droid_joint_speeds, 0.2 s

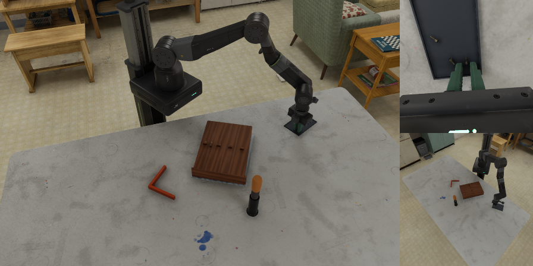R joints -32 76 54 5 47 -54, 649 305 21, 1 9 -100, 99 -14 0, 13. Torso joints 543. Base. Camera 1118 -838 1172, -50 49 -71, 72 69 -3

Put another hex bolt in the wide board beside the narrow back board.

[0.00, 0.03, -0.02, 0.00, -0.01, 0.00, 0.88, 0.000, 0.000, 0.000, 0.00]
